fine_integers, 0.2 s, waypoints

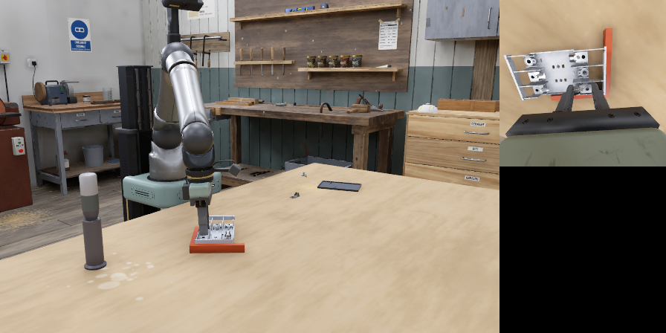R 532 -332 45, 4 3 -100, 63 -78 0, 34. Base. Camera 1261 -1090 430, -60 77 -22, 79 61 0
53214,-33214,4477,-29461,-10418,-706,3362,0,0,0

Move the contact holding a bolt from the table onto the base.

52785,-33121,4278,-29664,-10351,-783,3212,0,-22,3
